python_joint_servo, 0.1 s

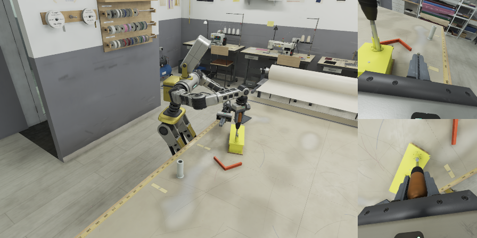R joints 106 42 -94 85 -79 97 -96, 496 -220 241, 0 0 -100, -64 -77 0, 33. L joints 55 25 -81 103 -70 19 -54, 371 -144 139, 0 -98 -21, -100 1 -1, 2. Torso joints 355. Base. Camera 639 -1623 982, -33 81 -48, 93 38 1
right.servo_j([1.843, 0.724, -1.643, 1.488, -1.375, 1.698, -1.673])
right.gripper.move(0.033)
left.servo_j([0.965, 0.444, -1.418, 1.790, -1.220, 0.339, -0.935])
left.gripper.move(0.002)
torso.move(0.355)
base.move(0.000, 0.000, 0.000)

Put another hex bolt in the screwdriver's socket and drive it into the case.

right.servo_j([1.860, 0.723, -1.633, 1.487, -1.367, 1.716, -1.669])
right.gripper.move(0.000)
left.servo_j([0.968, 0.446, -1.420, 1.793, -1.223, 0.336, -0.931])
left.gripper.move(0.000)
